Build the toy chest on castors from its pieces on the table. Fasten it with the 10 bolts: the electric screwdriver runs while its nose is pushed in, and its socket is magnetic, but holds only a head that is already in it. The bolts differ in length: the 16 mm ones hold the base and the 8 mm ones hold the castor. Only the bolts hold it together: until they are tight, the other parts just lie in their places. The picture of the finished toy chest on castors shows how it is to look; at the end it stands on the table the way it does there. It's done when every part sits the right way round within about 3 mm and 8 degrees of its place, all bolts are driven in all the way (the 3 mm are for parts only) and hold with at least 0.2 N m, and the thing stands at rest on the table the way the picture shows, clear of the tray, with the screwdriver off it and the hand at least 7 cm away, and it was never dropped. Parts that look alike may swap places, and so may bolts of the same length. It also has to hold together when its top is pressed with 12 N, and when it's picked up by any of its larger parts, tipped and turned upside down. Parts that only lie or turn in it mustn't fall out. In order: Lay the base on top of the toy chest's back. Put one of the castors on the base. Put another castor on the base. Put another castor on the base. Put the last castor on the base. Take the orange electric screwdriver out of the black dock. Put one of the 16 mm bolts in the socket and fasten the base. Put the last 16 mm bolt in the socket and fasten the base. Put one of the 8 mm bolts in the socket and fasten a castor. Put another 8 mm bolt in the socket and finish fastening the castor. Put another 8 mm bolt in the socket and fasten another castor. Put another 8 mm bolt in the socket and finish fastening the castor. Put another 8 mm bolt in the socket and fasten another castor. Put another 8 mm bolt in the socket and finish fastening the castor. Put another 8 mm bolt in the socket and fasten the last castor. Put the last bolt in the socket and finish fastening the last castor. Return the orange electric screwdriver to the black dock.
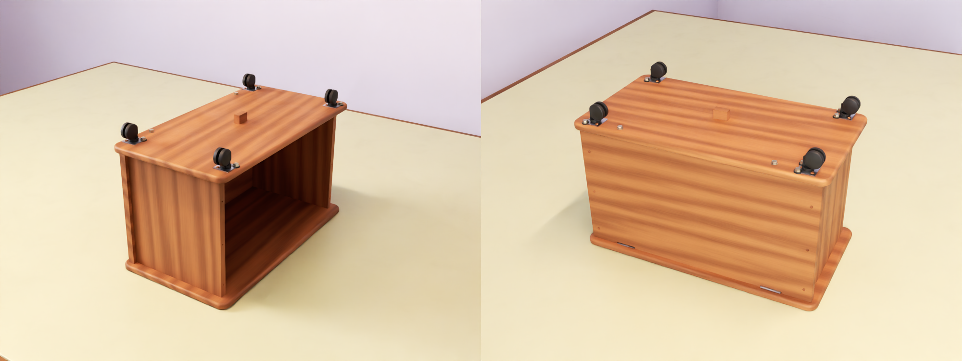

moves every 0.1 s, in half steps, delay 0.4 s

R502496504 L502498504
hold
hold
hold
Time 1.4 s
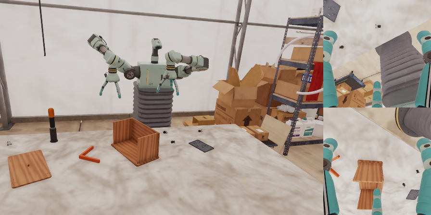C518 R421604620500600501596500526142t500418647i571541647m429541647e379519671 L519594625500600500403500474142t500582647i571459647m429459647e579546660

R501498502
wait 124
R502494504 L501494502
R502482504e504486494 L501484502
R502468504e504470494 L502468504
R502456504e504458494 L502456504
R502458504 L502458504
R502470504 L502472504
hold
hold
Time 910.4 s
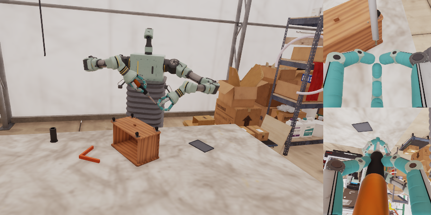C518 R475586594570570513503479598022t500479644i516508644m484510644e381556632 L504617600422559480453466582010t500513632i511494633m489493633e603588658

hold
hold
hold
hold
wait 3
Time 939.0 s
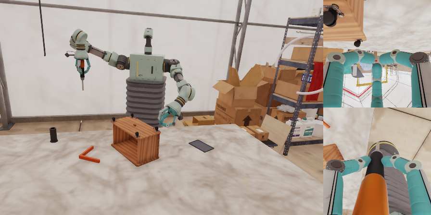C518 R367570628500600500502500600022t500479644i515508644m484510644e339526691 L507615522441565452580538453010t500513632i511494633m489493633e548591620

B504493479
B508487462
L494496502 B511482447
B513478435
B514475427
B515474424
L503494507 B515475426
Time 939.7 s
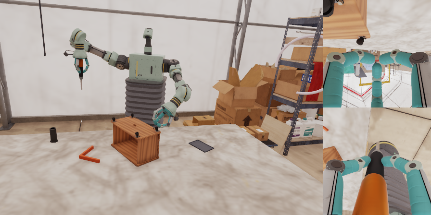C518 R362569632500600500507500600022t500479644i515508644m484510644e335526697 L496616520438564455577538449010t500513632i511494633m489493633e540591616

B513478432
B511481442
B509485456
B506490472
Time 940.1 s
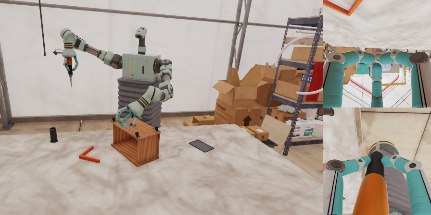C518 R335570651501600500526500597022t500479644i515508644m484510644e324526720 L446615515431565468566538435010t500513632i511494633m489493633e509591601

hold
hold
hold
Ri467482472
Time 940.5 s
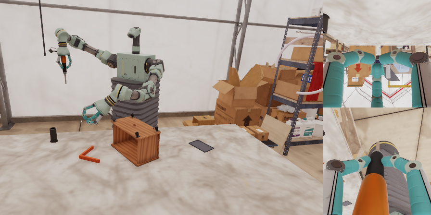C518 R317570672501600500542500591022t500479644i515508644m484510644e317526741 L404615520427565480554538425010t500513632i511494633m489493633e481591593

hold
hold
hold
hold
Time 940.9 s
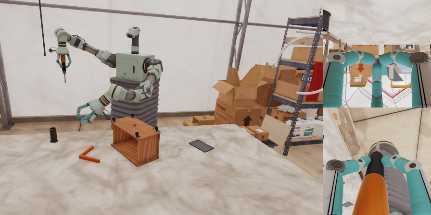C518 R316570674500600500543500590022t500479644i515508644m484510644e317525744 L400615520426565481552538424010t500513632i511494633m489493633e477591593

hold
hold
hold
hold
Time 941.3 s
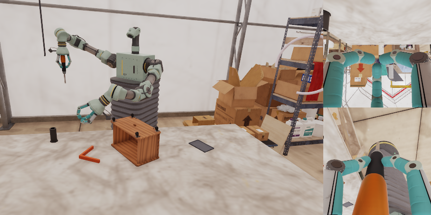C518 R315570675501600500543500590022t500479644i515508644m484510644e317526744 L399615520426565481553538424010t500513632i511494633m489493633e477591593

hold
hold
hold
L508498503
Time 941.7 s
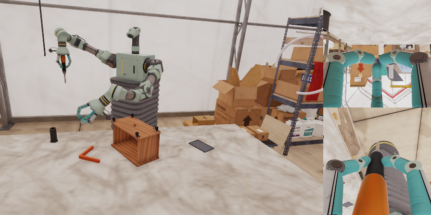C518 R316570674500600500543500590022t500479644i515508644m484510644e317526744 L400615520426565481553538424010t500513632i511494633m489493633e477591593

L517498499500498500500
L533500497500496500500
L552500489500492500500
L576502484500488500500
L597500477502486499500
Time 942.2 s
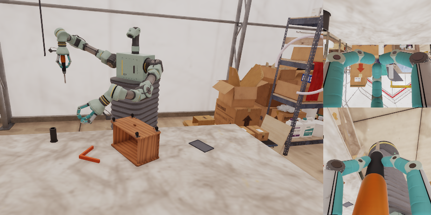C518 R316570674500600500543500590022t500479644i515508644m484510644e317526744 L399615520426565481552538424010t500513632i511494633m489493633e477591593

Ri468481472 L613500475501484497500
L621498473501482497500
L623500473499482498500
L623500473500482500500
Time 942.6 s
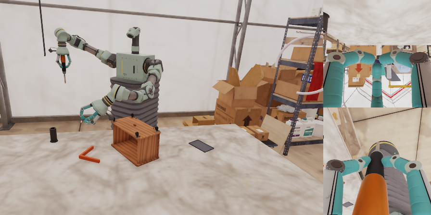C518 R316570674501600500543500590022t500479644i515508644m484510644e317526744 L405616519427565479555538425010t500513632i511494633m489493633e482593592

L621500473500482500500e563510506
L621498473500482500500
L621498473500482500500
L624498474500482500500
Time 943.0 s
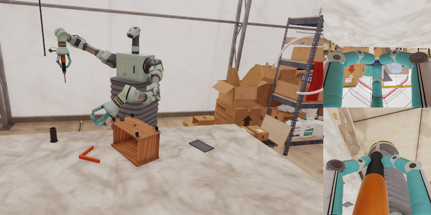C518 R316570674500600500543500590022t500479644i515508644m484510644e317526744 L422616515430566473562537431010t500513632i511494633m489493633e494596593

L624498474500482500500
L624502474498482501500
L624508474498482501500
L623516473499482503500
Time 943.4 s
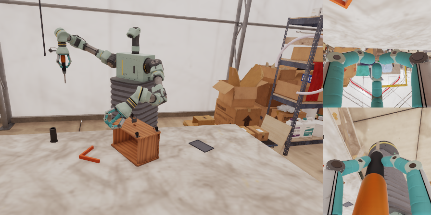C518 R316570674500600500543500590022t500479644i515508644m484510644e317526744 L440616510433566466568537437010t500513632i511494633m489493633e504597594

L618520472499482503500
L608522474499482503500
L591520479498486501500
L572518485498488501500
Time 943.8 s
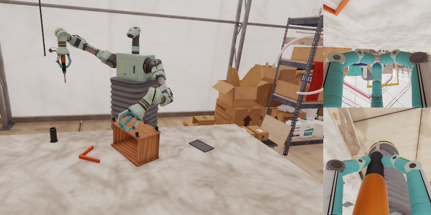C518 R316570674500600500543500590022t500479644i515508644m484510644e317526744 L459617506436566460574537443010t500513632i511494633m489493633e514597596

L548512491
L529506497
hold
hold
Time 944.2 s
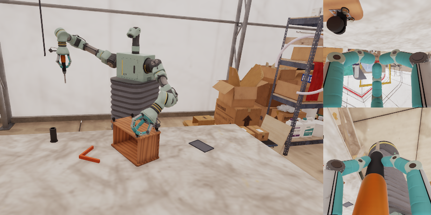C518 R316570674500600500543500590022t500479644i515508644m484510644e317526744 L476621502439565454578538450010t500513632i511494633m489493633e521597598

hold
hold
hold
hold
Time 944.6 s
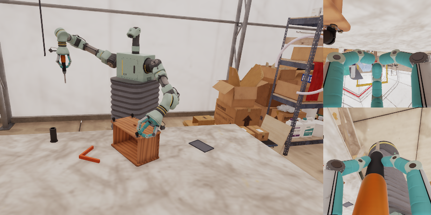C518 R316570674500600500543500590022t500479644i515508644m484510644e317526744 L482622500440564452579538452010t500513632i511494633m489493633e523597598

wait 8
L502496504
L499490509499504498500e492500497
L495482519500508496500
L487474536502516490500
L477468555505526485500
L469466576505536481500
L462470592506546478500
L456478603508554477500
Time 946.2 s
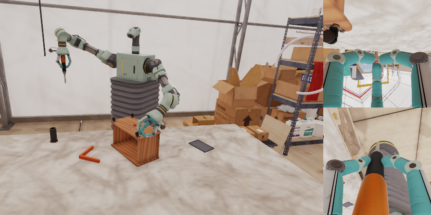C518 R316570674500600500543500590022t500479644i515508644m484510644e317526744 L481621501440565453579537451010t500513632i511494633m489493633e523597598

L452486609508560477500
L451490611508562482500
L452494613508564484500
L450496614509564490500
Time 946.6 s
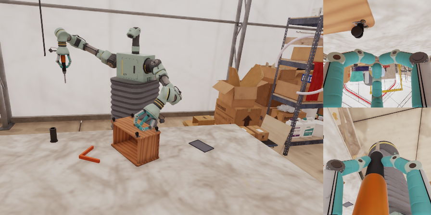C518 R316570674500600500543500590022t500479644i515508644m484510644e317526744 L476617512440572466572531438010t500513632i511494633m489493633e527595599

L449498612510566492500
L450496610509566496500
L450496610511566500500e478496490
L451496611510566504500
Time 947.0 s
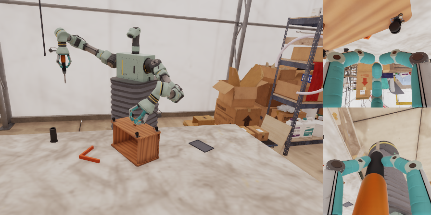C518 R316570674500600500543500590022t500479644i515508644m484510644e317526744 L469617529440579488552527419010t500513632i511494633m489493633e530592599

L450498614510566509500
L450500614512564512500
L449502612511562517500
L449508610513560521500
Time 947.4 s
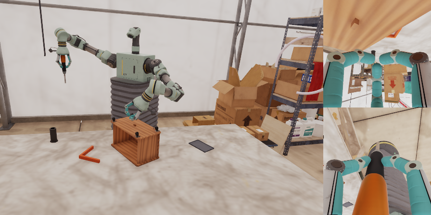C518 R316570674500600500543500590022t500479644i515508644m484510644e317526744 L461617546442581511523530407010t500513632i511494633m489493633e530590598

Rt499526485 L451514607514556522500
L459522595511550521500
L467526581510542520500
L475528560507532517500
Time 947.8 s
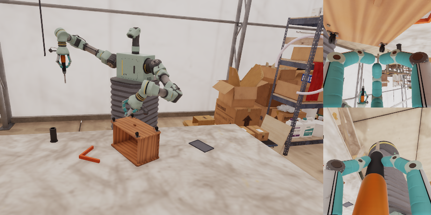C518 R316570674500600500543500590022t500479644i515508644m484510644e317526744 L453617563445576535490535407010t500513632i511494633m489493633e527591597

L485524543505522513500
L491516525
hold
hold
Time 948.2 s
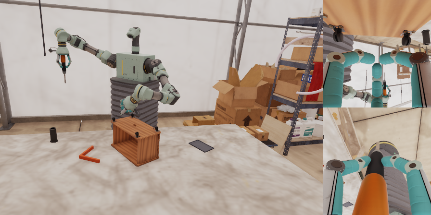C518 R316570674500600500543500590022t500479644i515508644m484510644e317526744 L446620578449568553463538415010t500513632i511494633m489493633e524595597

hold
hold
hold
hold
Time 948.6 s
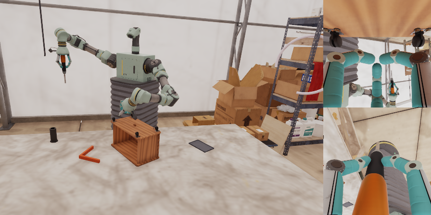C518 R316570674500600500543500590022t500479644i515508644m484510644e317526744 L444623582450565557455538419010t500513632i511494633m489493633e522598598

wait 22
Rt499526485
Rt499526485
Rt499526485
Rt499526485
Rt499526485
Rt499526485
Rt499526485
Rt499526485
Rt499526485
Rt499526485
Rt499526485
Rt499526485
Rt499526485 L503490501
Rt499526485 L503482501
Rt499526485 L503470501
Rt499526485 L503464501
Rt499526485 L501462502
Rt499526485 L502464504
Rt499526485 L502474504
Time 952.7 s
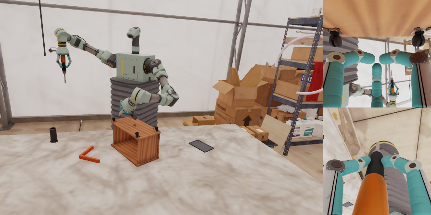C518 R316570674500600500543500590022t500479644i515508644m484510644e317526744 L444622582450565557455538419010t500513632i511494633m489493633e522598598

Rt499526485
Rt499526485
Rt499526485
Rt499526485
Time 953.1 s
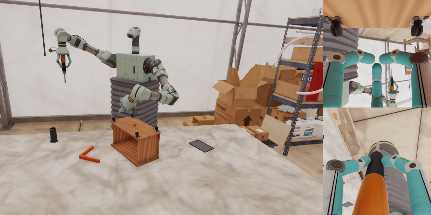C518 R316570674500600500543500590022t500479644i515508644m484510644e317526744 L444617582450565557455537419010t500513632i511494633m489493633e522596597

Rt499526485
Rt499526485
Rt499526485 B500500501
Rt499526485 B501499508
Rt499526485 B501498521
Rt499526485 B502496536
Rt499526485 B503495550
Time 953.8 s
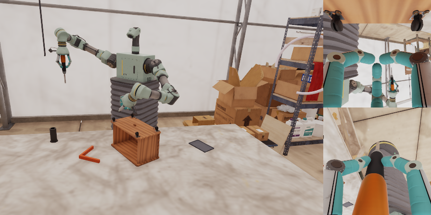C518 R316570674500600500543500590022t500479644i515508644m484510644e317526744 L444615582450565557455538419010t500513632i511494633m489493633e522595597

Rt499526485 B505494563
Rt499526485 B506493572
Rt499526485 B506492577
Rt499526485 B506492579
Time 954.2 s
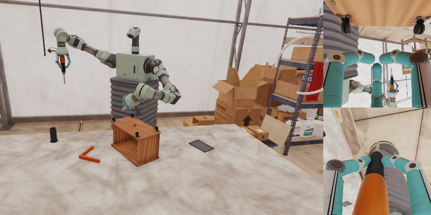C518 R317570668500600500539500592022t500479644i515508644m484510644e315526737 L450615582447565555460538417010t500513632i511494633m489493633e527595600

Rt499526485 B505493577
Rt499526485 B505493572
Rt499526485 B504494563
Rt499526485 B504495552
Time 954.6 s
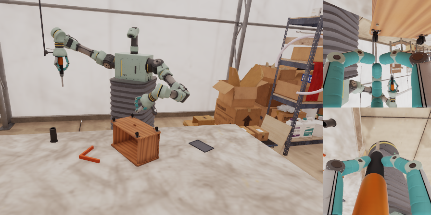C518 R325570642500600500521500598022t500479644i515508644m484510644e309526709 L471616583438565544476538411010t500513632i511494633m489493633e543595616

Rt499526485 B503496538
Rt499526485 B502497522
Rt499526485
Rt499526485
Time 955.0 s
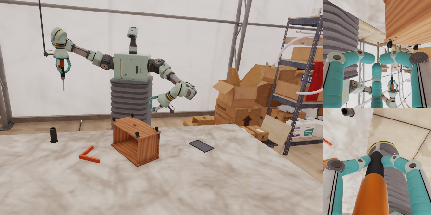C518 R338570617500600500501500600022t500479644i515508644m484510644e309526680 L494615589430565530494537407010t500513632i511494633m489493633e558595636

Rt499526485
Rt499526485
Rt499526485
Rt499526485
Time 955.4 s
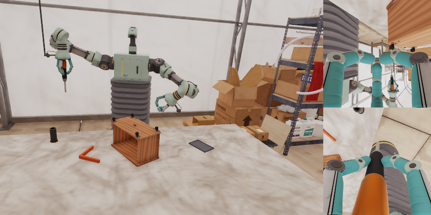C518 R344570609500600500493500600022t500479644i515508644m484510644e311526670 L501616592428565525501538407010t500513632i511494633m489493633e562595643

Rt499526485
Rt499526485
Rt499526485
Rt499526485
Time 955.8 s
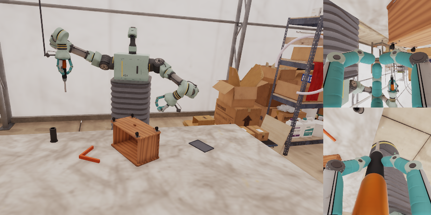C518 R344570609500600500493500600022t500479644i515508644m484510644e311526670 L501615592428565525501538407010t500513632i511494633m489493633e562595643

Rt499526485
Rt499526485
Rt499526485
Rt499526485
Rt499526485
R501496502t499526485
R500504496500506500500t499526485
R498516486500514500500t499526485
R494536470498528501500t499526485
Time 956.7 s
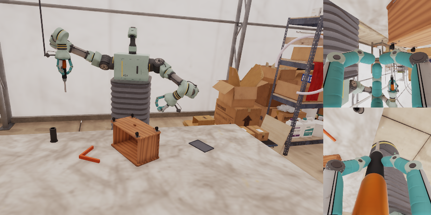C518 R344570609500600500493500600022t500479644i515508644m484510644e311526670 L501615592428565525501538407010t500513632i511494633m489493633e562595643

R490556454498542501500t499526485
R485578437496558502500t499526485m533480471
R481592423496568502500t499526485
R478600416496576500500t499526485
R478604412496578500500t499526485
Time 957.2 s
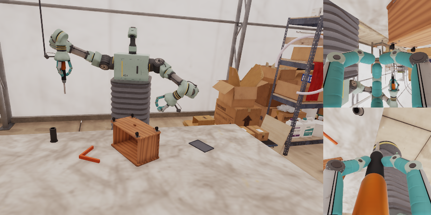C518 R343573606500600500501500600022t500479644i515508644m484510644e311527668 L501615592428565525501538407010t500513632i511494633m489493633e562595643

R477606410496580500500t499526485
R479606409496578500500t499526485
R480600415494574500500t499526485
R482588425494566500500t499526485
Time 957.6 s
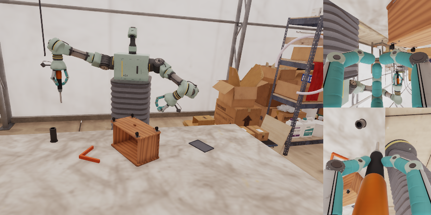C518 R340587595499600499535501594022t500479644i515508644m484509644e312532661 L501615592428565525501538407010t500513632i511494633m489493633e562595643

R486568441496552500500t499526485
R489546457496538500500t499526485
R494524474t499526485
Rt499526485
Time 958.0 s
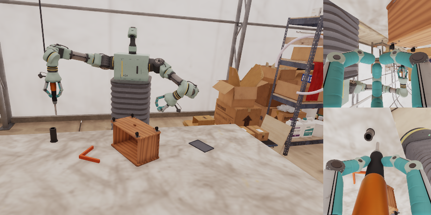C518 R337604581499600498569502573022t500479644i515508644m484509644e315540651 L501615592428565525501538407010t500513632i511494633m489493633e562595643

R501500497498504501500t499526485
Rt499526485
Rt499526485
Rt499526485m534481471
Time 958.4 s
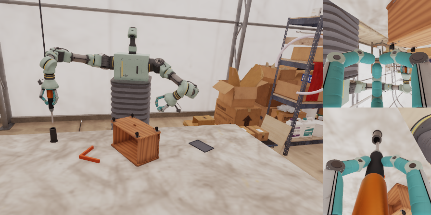C518 R335612574498600497582503557022t500479644i515508644m484509644e318545645 L501615592428565525501538407010t500513632i511494633m489493633e562595643

Rt499526485
Rt499526485
Rt499526485
Rt499526485
Rt499526485m533480471
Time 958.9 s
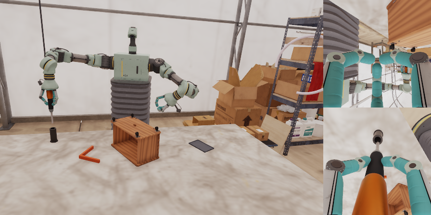C518 R335612573498600496583504556022t500479644i515508644m484510644e319545644 L501615592428565525501538407010t500513632i511494633m489493633e562595643

Rt499526485
Rt499526485
Rt499526485
Rt499526485
Rt499526485
R502498504t500527484i468482473m533480473
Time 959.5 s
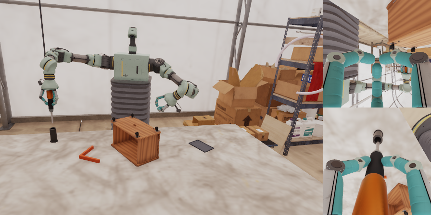C518 R335612573498600496582504556022t500479644i515508644m485510644e319545644 L501615592428565525501538407010t500513632i511494633m489493633e562595643

R501506502
R501520502m533480472
R498538501
R498556501
R498570501
R501578502
R501582502
R502580504
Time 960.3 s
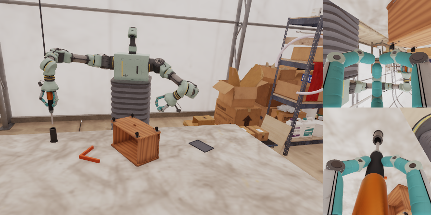C518 R335615573498600496582504556022t500479644i515508644m484510644e319547644 L501615592428565525501538407010t500513632i511494633m489493633e562595643

R502572504
R502562504
R502548504
R502536504
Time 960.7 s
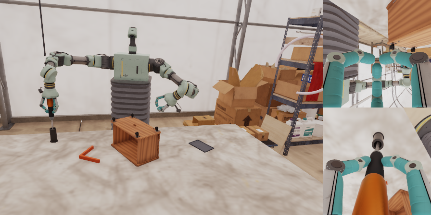C518 R335627573498600497582503556022t500479644i515508644m484510644e319553643 L501615592428565525501538407010t500513632i511494633m489493633e562595643

R502526504
R502518504
R501512502
R501508502
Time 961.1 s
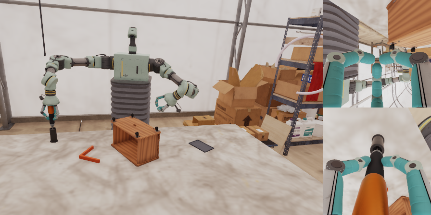C518 R335638573498600497582503556022t500479644i515508644m484510644e319558642 L501615592428565525501538407010t500513632i511494633m489493633e562595643

hold
hold
R502498504i468482473
hold
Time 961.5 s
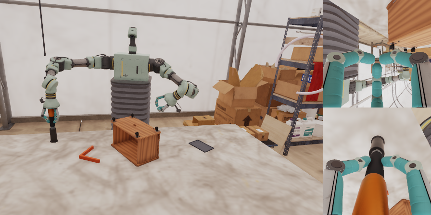C518 R335642573498600496582504556022t500479644i515508644m484510644e320561641 L501615592428565525501538407010t500513632i511494633m489493633e562595643

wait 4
Re502524499
Le496498495
R499500503t500524487i472484478m529483477e503522497
Rt500510496i487493493m514492493
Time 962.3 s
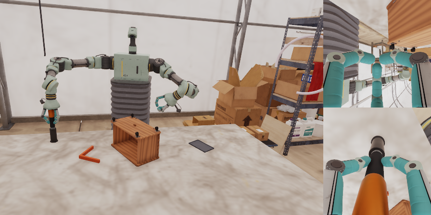C518 R335643573498600496582504556022t500479644i515508644m484510644e320561641 L501615592428565525501538407010t500513632i511494633m489493633e562595643

Rt500499500i501500500m500501500
Rt500498500i501501500m499501500
Rt500497500i502501500m498501500
R501500502t500497500i503502500m497501500
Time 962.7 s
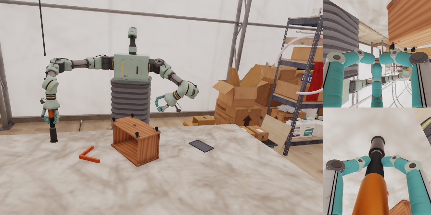C518 R335643573498600496582504556022t500479644i515508644m484510644e319563642 L501615592428565525501537407010t500513632i511494633m489493633e562595643

Rt500492501i509506501m491505501
Ri510506501m491505501
Rt500495501i508505502
Rt500498501
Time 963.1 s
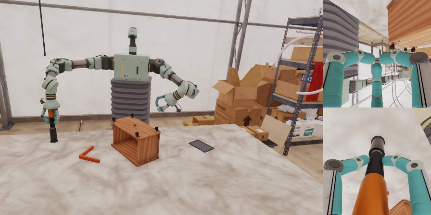C518 R335643573498600496583504556028t500475645i518510644m482511645e319564642 L501615592428565525501538407010t500513632i511494633m489493633e562595643

Rt500497501i504503501m496502501
Rt500494500i506504500m494503500
Rt500494500
Rm496502500
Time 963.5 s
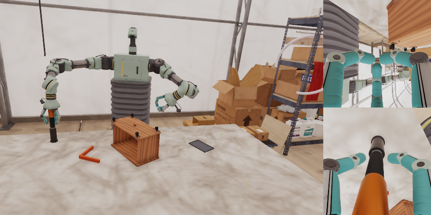C518 R335643573498600496583504556047t500468646i527515646m473516646e319564641 L501615592428565525501538407010t500513632i511494633m489493633e562595643

Rt500498500i502501500
R499494503t500496500i504502500m496502500
R499482503t500497500i503501500m497502500
R499456503t500496500i504502500m496502500
